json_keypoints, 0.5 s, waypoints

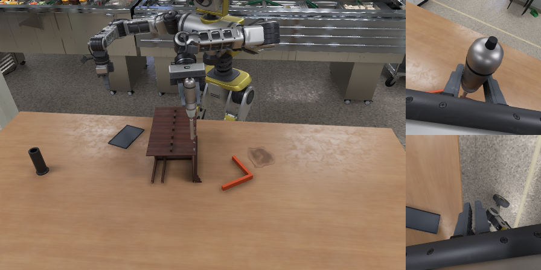R 432 -331 143, -1 0 -100, -73 -69 1, 7. L 605 314 367, 58 57 -58, 70 -71 0, 34. Base. Camera 1260 844 888, -64 -47 -61, -59 81 -1
{"right": {"points": [432.5, -330.7, 262.9, 441.6, -321.5, 142.8, 421.7, -340.2, 143.0]}, "left": {"points": [535.2, 245.6, 436.2, 624.1, 295.0, 366.9, 586.1, 333.6, 367.0]}, "base": [0.0, 0.0, 0.000]}

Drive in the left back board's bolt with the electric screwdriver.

{"right": {"points": [435.6, -317.7, 264.4, 442.0, -305.9, 144.7, 428.6, -321.1, 144.3]}, "left": {"points": [521.6, 249.0, 443.4, 607.1, 302.0, 374.4, 576.1, 333.6, 374.4]}, "base": [-0.2, 0.1, 0.000]}
